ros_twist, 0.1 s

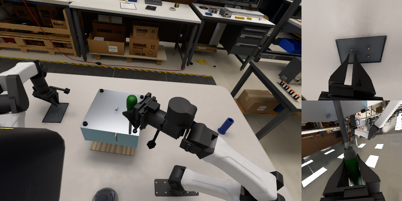R 214 -68 1091, 57 82 -7, -82 57 -2, 29. L 484 355 804, 1 -1 -100, -97 25 -1, 14. Camera -126 -86 1497, 70 -11 -71, -4 -99 12

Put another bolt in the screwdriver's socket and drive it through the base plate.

right_twist: {linear: {x: 0.000, y: 0.000, z: 0.000}, angular: {x: -0.02, y: 0.00, z: -0.03}}
right_gripper: {position: 0.019}
left_twist: {linear: {x: 0.006, y: 0.002, z: -0.011}, angular: {x: 0.00, y: 0.02, z: 0.06}}
left_gripper: {position: 0.014}
